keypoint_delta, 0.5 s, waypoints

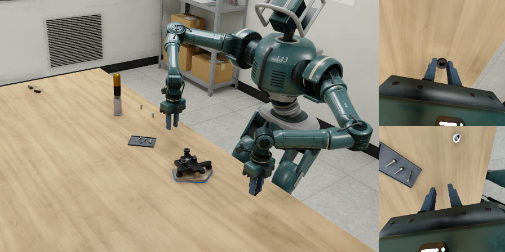R -23 875 1609, 0 100 0, 72 0 69, 30. L 286 876 1172, 1 100 0, 78 0 63, 25. Base. Camera 948, 3 48 88, 100 -6 0

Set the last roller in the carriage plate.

R479517597496501504502500497 L403487575495501496505501504 B500500500
